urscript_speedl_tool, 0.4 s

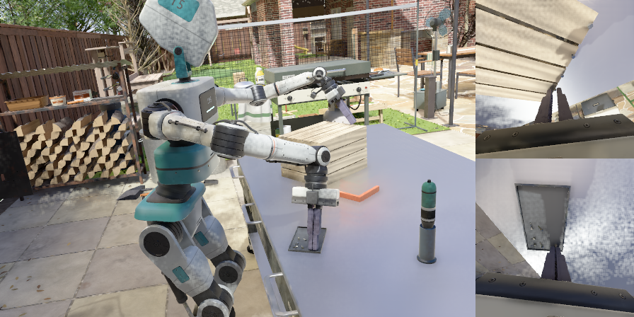R 157 599 1033, -15 94 -31, 91 0 -42, 2. L 474 414 1761, 49 85 -21, 40 0 92, 12. Base. Camera 1380, -3 29 96, 99 11 0

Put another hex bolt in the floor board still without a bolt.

speedl(in_tool([0.064, -0.019, -0.140, -0.01, 0.51, 0.02]), a=5) # right
rq_move(254) # right
speedl(in_tool([-0.016, -0.142, -0.055, 0.24, 0.13, 0.52]), a=5) # left
rq_move(231) # left
set_base([0.000, 0.000, 0.000])
